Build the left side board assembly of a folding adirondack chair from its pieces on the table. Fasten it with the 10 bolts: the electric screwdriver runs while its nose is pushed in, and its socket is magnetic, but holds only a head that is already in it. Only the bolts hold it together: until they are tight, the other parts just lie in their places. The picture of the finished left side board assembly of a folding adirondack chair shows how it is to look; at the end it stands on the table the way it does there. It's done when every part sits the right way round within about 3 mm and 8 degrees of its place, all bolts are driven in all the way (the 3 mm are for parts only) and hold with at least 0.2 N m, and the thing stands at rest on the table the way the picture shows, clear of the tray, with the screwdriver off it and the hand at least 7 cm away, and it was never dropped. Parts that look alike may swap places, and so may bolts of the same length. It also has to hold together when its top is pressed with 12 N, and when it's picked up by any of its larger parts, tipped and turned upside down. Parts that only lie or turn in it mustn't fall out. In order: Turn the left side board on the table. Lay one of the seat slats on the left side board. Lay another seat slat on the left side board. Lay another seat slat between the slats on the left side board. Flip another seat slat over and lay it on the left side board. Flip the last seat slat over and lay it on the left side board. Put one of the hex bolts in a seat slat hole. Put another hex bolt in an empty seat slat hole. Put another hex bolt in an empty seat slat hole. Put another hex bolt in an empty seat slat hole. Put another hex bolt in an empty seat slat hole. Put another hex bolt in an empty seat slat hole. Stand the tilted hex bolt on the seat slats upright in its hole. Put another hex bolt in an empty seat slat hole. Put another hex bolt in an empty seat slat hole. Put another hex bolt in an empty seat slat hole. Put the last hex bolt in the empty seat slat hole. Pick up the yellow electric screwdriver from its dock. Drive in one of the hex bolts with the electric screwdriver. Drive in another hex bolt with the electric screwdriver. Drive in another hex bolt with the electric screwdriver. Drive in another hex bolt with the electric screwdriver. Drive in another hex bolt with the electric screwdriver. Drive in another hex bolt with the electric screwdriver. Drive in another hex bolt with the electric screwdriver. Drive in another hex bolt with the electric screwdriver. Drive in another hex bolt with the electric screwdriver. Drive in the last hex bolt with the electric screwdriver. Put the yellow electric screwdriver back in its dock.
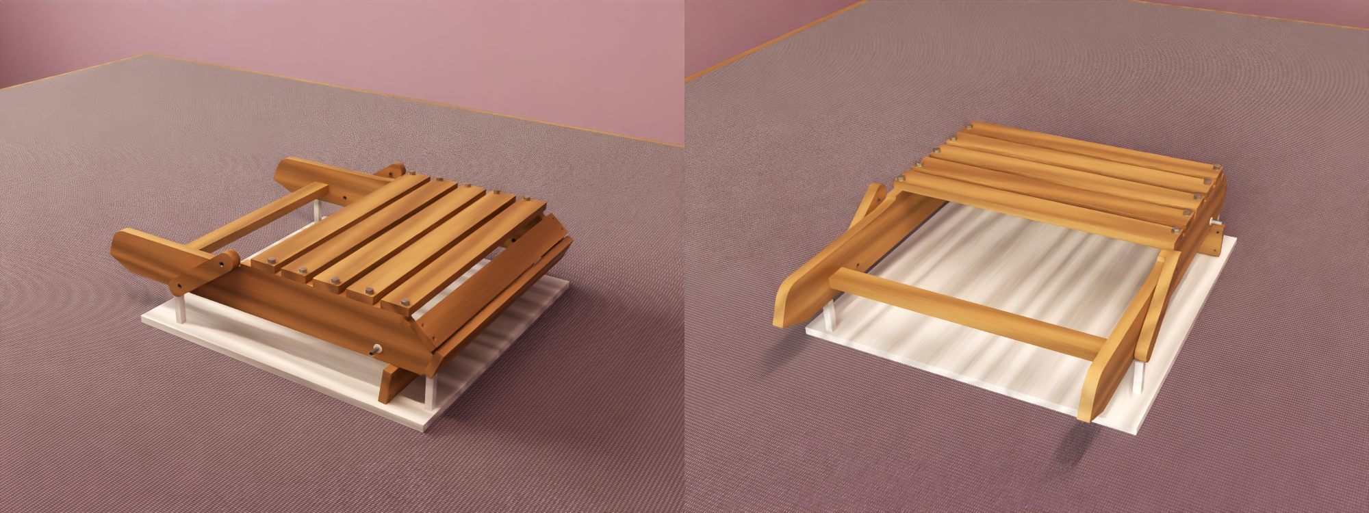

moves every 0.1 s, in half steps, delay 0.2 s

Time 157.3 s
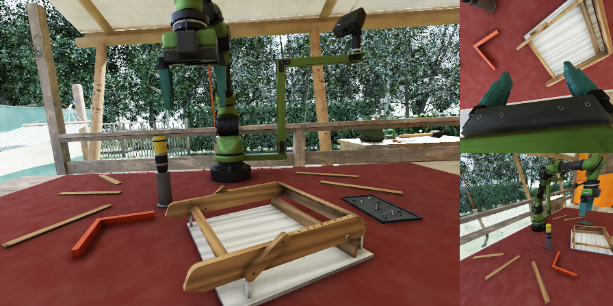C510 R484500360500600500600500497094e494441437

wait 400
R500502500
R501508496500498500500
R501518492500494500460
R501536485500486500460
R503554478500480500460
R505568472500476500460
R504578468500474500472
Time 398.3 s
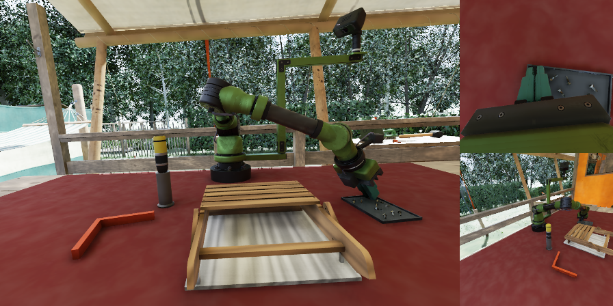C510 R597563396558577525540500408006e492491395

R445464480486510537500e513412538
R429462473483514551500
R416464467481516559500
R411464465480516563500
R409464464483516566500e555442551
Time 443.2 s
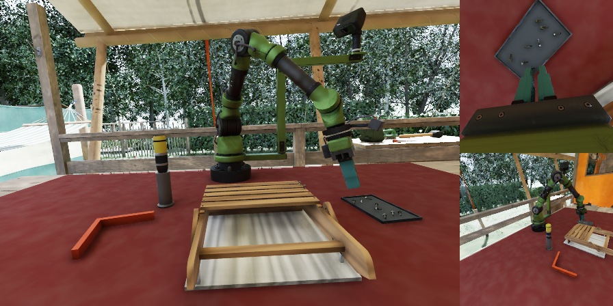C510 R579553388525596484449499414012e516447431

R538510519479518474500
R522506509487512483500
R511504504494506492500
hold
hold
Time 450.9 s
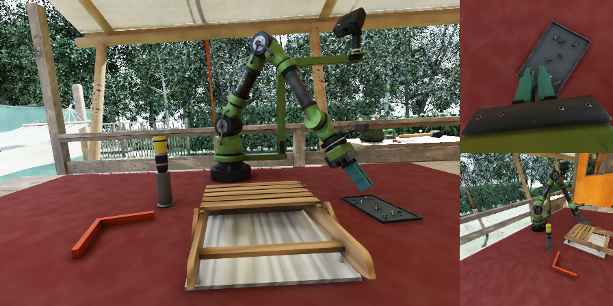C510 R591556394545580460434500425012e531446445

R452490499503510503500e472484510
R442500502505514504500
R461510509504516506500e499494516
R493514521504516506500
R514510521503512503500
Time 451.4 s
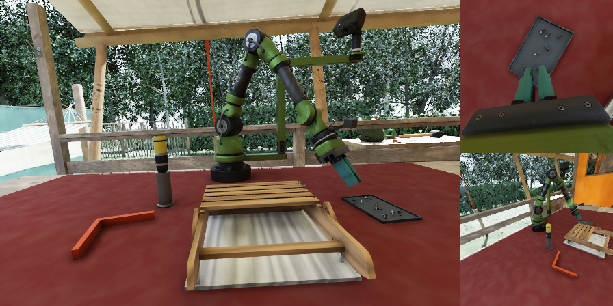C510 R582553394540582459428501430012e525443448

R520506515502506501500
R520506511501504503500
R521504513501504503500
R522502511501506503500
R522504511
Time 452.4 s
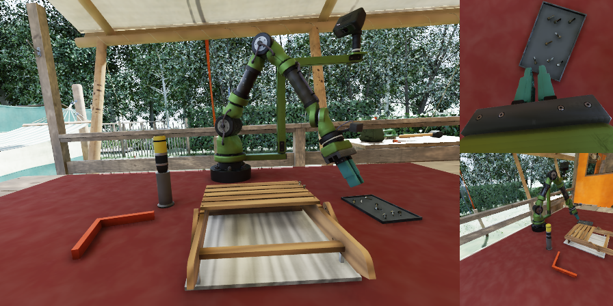C510 R589557401532585457420500440012e532445451

hold
hold
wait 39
R501500498498500499500e497500495
R502504492497496497500
R506508487495494496500
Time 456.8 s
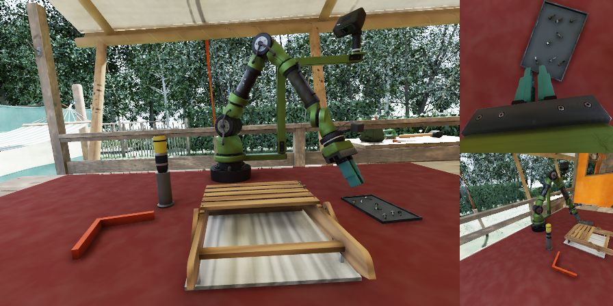C510 R590557401532585458420500440012e532445451

R511512485493490496500
R515512480490488492500
R515512480490488491500
R517512480492488491500
R513514485494492492500
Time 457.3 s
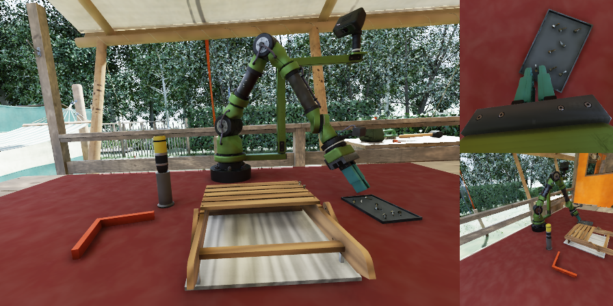C510 R592559398538581455424499435012e533447444

R508514494497496495500
R503510499
R501506498
R500504500
hold
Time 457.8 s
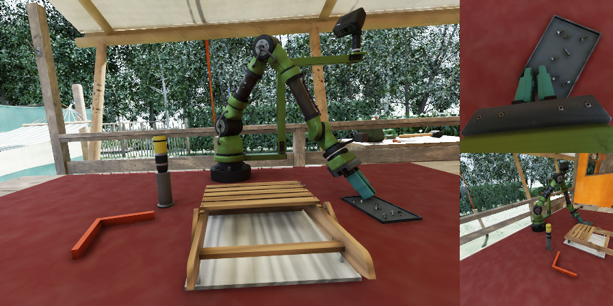C510 R594563394545577454428501430012e532451435

hold
R500500500500500500488
hold
hold
hold
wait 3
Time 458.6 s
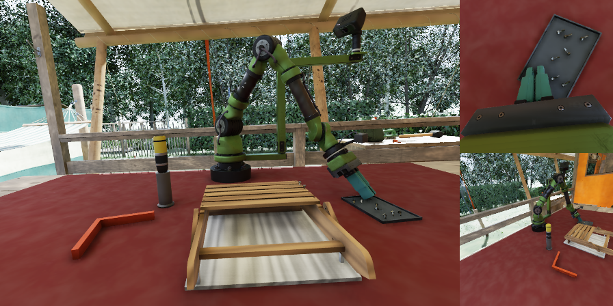C510 R594563394545577454428500430006e532452434

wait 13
R498496499
R498490499499498502500
R490482492504494508500
R479478487510490514500
R470476482515486518500
R466476476519484521500e517486552
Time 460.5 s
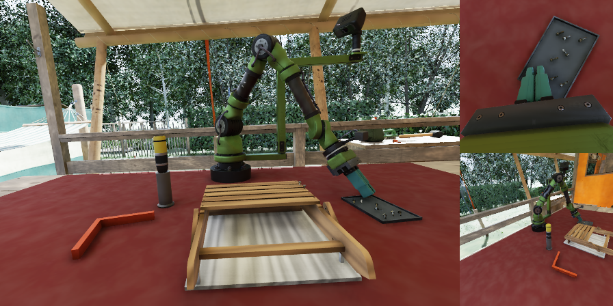C510 R593561394544578456430499429006e531450437

R464476474520482521500
R452476468524478531500
R438474459526470542500e505510478
R426472455528468549500e500518456
R421470451525468552500
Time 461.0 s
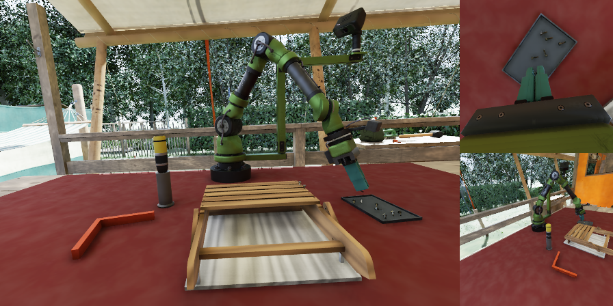C510 R584554387532592478443500418006e533447446

R423470452523468554500
R425472453520468555500
R426474455516466556500
R428474456513466557500
R431480459509468556500
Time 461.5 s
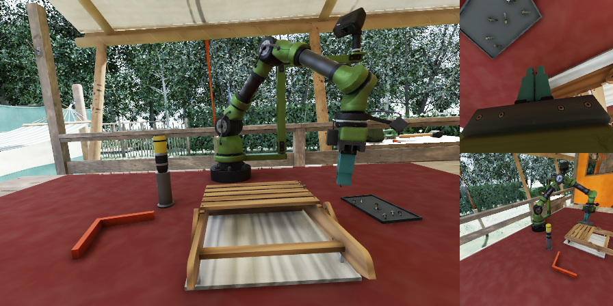C510 R563546374487599503471499404006e537455434

R435488462506470552500
R447498470503476543500
R459506476500482532500
R475512486500488519500
R490512492499494508500
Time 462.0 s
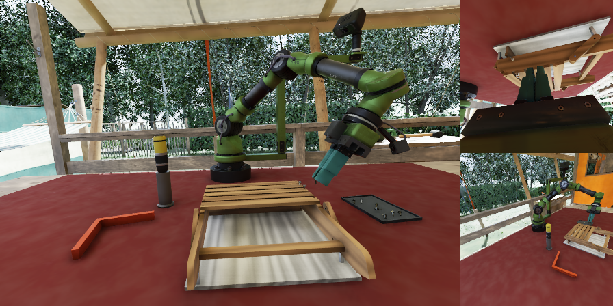C510 R545541363442581500499500400006e545467428

R499508497
R500504500
hold
hold
hold
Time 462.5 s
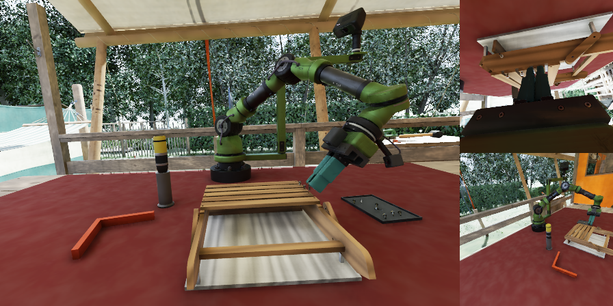C510 R542543361434575496505500400006e548470428

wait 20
R500502500
R500504500
R498506499
R498506499
R500508500
R501508498
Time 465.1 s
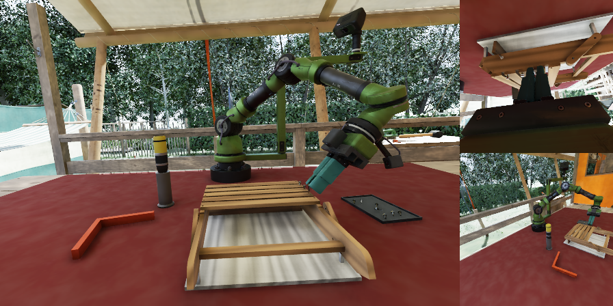C510 R542544361435576497505500400006e548470427

R501506498
R500504500
hold
hold
hold
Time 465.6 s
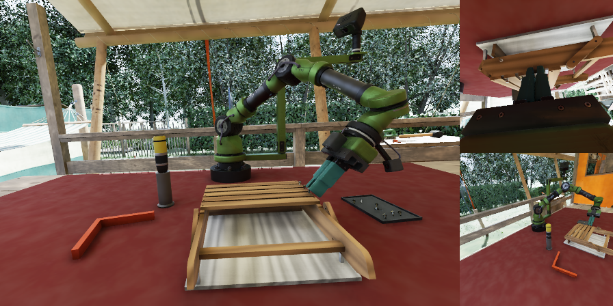C510 R542546361435576497505500400006e548471427

hold
hold
hold
hold
hold
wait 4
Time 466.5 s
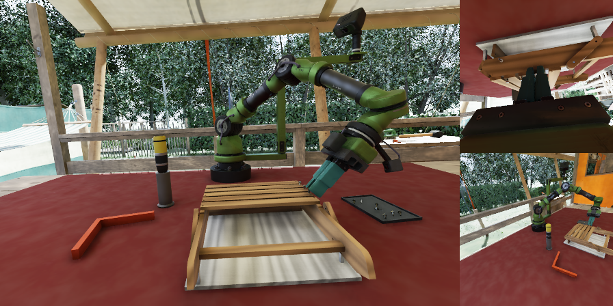C510 R542546361435576497505500400006e548471427

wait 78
R500502500500500500514
R500504500500500500506
R500502500
hold
hold
hold
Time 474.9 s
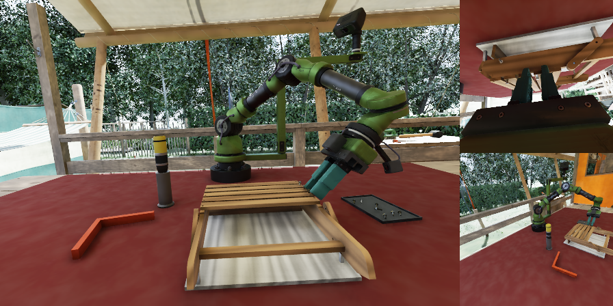C510 R542546361435576497505500400020e548471427

hold
R500494500
R500488500
R504480501501494498500
R506474502501484496500
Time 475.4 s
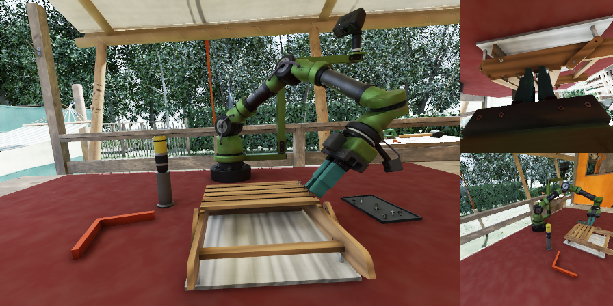C510 R542545361435576497505500400012e548471427

R511476504502470492500e469452517
R517484506504456487500
R523494506506442483500
R529506507509432480500
R530510510512428481500
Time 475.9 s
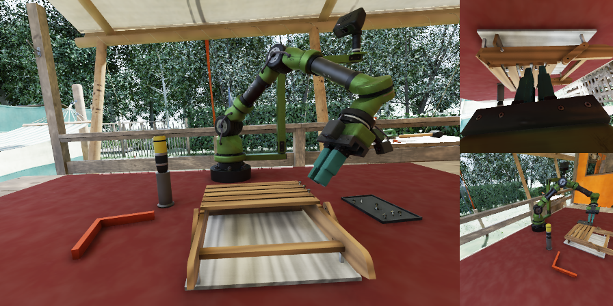C510 R545540362444581482532501405012e542461431

R530512510514426483500
R531512508518428485500
R529510507519428487500
R529510507520428490500
R529510509521428492500
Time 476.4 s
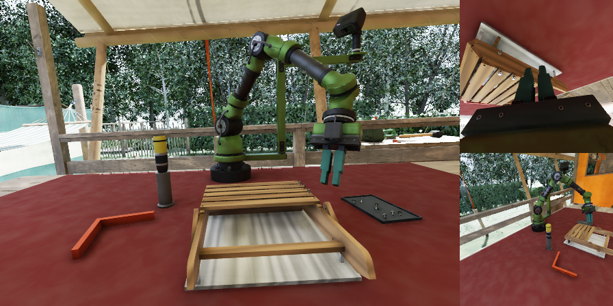C510 R553543364477591466585501447012e529449437

R529510509523426495500
R529512509523426499500
R529512507522426503500
R529510507522426505500
R529510509523426507500
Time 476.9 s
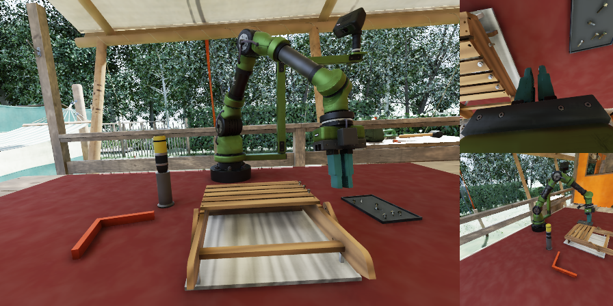C510 R561546367502598480599501513012e519448431

R529512509522426511500
R529512509517426514500
R530512510516426516500
R530512510513426519500
R529512507510428520500
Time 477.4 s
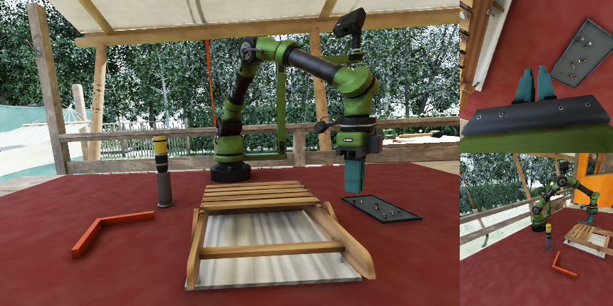C510 R568549369500600499572501569012e520456420

R529510507508428521500
R529510507505426523500
R529512509501426521500
R529512509498426520500
R529510509495428522500
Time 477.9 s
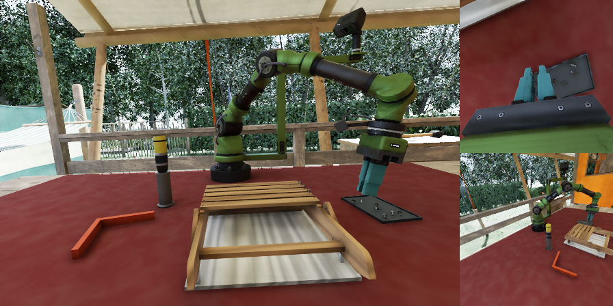C510 R577552371477597501504500600012e532467416

R529510507493428523500
R531510508489428520500
R530510510486428517500
R527510509487434515500
R523508507487444513500
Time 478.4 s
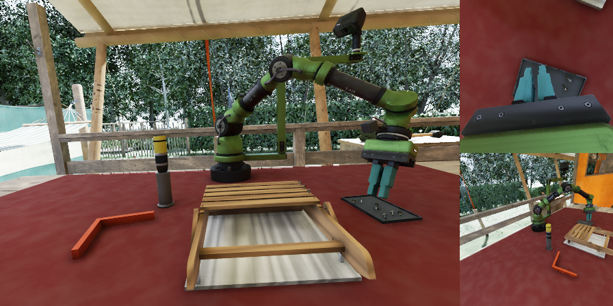C510 R585555374467591474439500580012e542470422

R515506505491460508500
R510502501494476504500
R506502500497488501500
hold
hold
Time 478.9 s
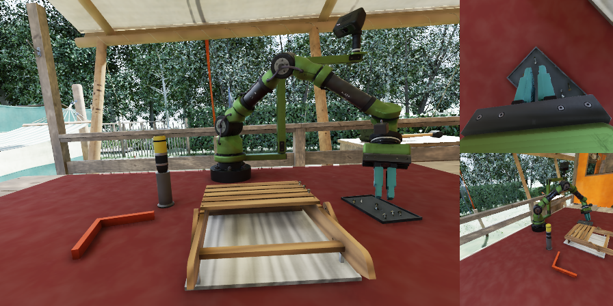C510 R590556375473585454413499549012e544467427

hold
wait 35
R499500497497500501500
R496502494495500503500
R492508487492498504500
R487512477490496505500
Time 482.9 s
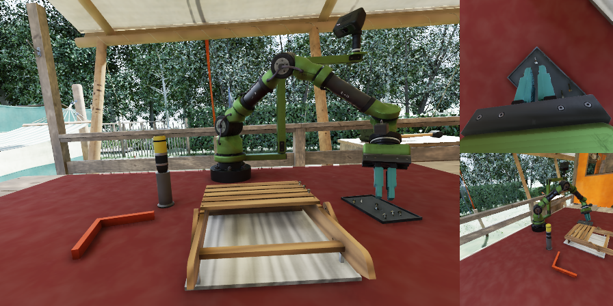C510 R590556375474585454413500549012e544466427

R485516474487496506500
R487516475487498506500
R490516480490498505500
R494514487495498503500
R496512494
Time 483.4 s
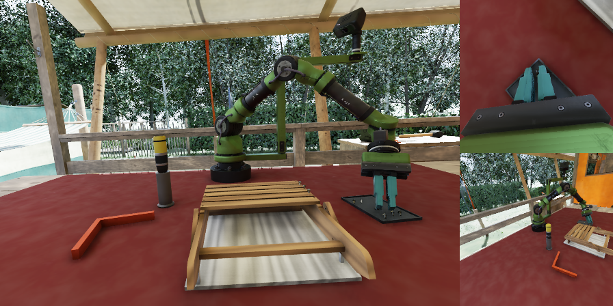C510 R586560369471578445412500547012e546469427

R499508497
hold
hold
R500500500500500500488
hold
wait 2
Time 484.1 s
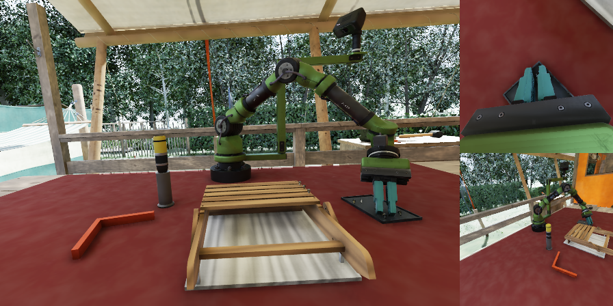C510 R586563367470577443411500546012e547471427

hold
hold
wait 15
R500494500
R496488501
R483476501505506497500
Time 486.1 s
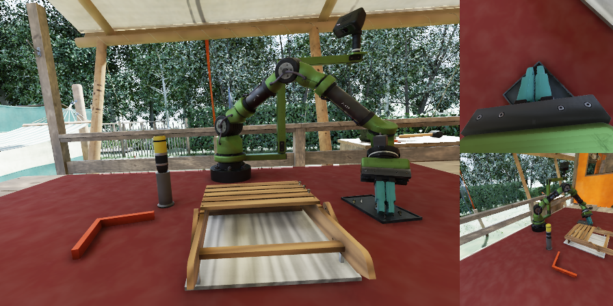C510 R585562367470577443411500546006e547471427

R468464502513510494500
R446458504518516489500
R428456502524522485500
R418456505527524481500
R413456508528526480500e408450493
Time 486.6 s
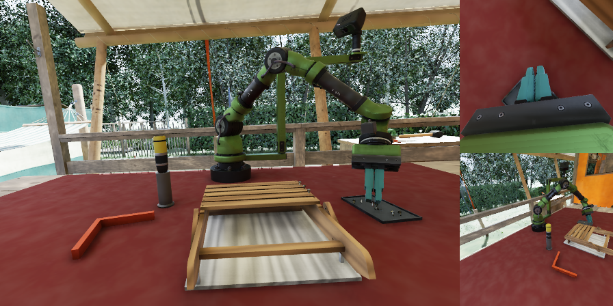C510 R576554368471584454416500554006e539463426

R411456509528526480500
R411458509526526477500
R413466508524526476500
R414474506524526476500
R413484508523526474500
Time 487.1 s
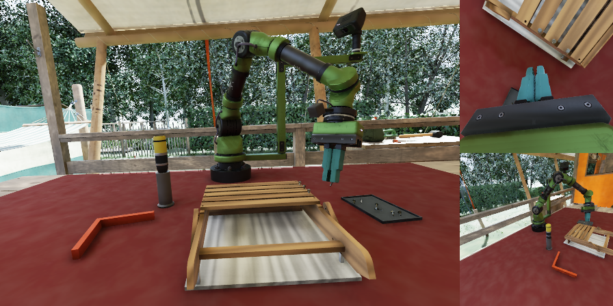C510 R553542370482597482432501573006e515450426

R411492509522526471500
R412498507520526471500
R413500508517526472500
R413502508516524471500
R412502507514524469500
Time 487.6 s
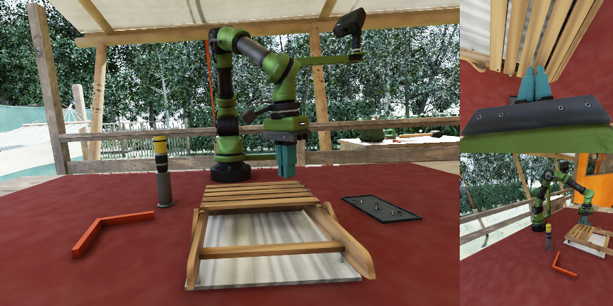C510 R529539372507600504452500588006e496444431

R411502509514526469500
R413502510512526468500
R415502510510526468500
R413504510509524467500
R415506508506524468500
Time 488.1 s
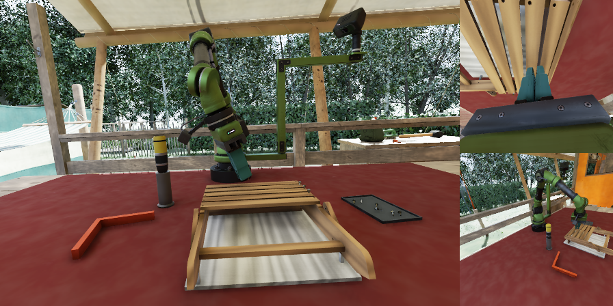C510 R505540375538592510474500597006e480445434

R422506508505524470500
R437510507504518476500
R452514505502512482500
R472514503501508490500
R489512503
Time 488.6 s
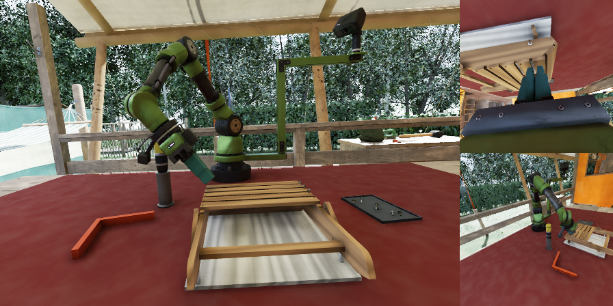C510 R486541377562579504493500600006e464450436

hold
R502504501
R502502501500500500500
R500500500
hold
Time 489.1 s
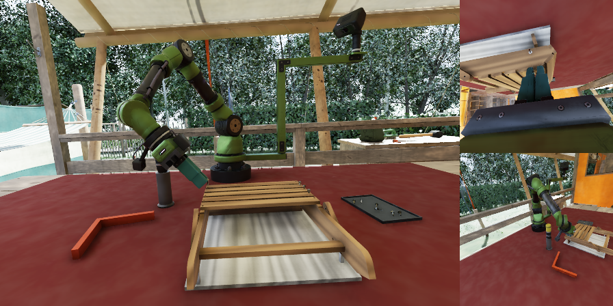C510 R483544378565576502497500600006e460452436

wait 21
R500502500
R499504497
R498504499
R500504500
R500506500
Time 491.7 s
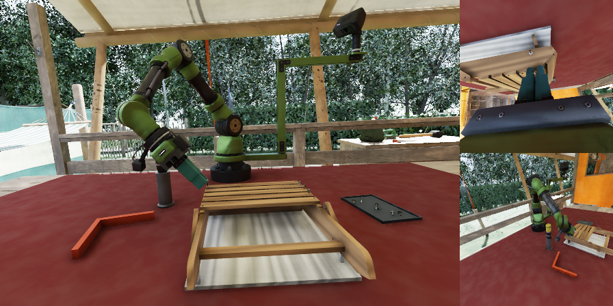C510 R482544377565576502497500600006e460453436

R500508500
R500506500
hold
hold
hold
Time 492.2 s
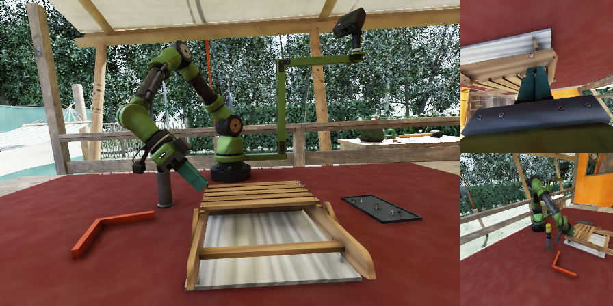C510 R482546378565576502497500600006e459453435

hold
hold
hold
hold
hold
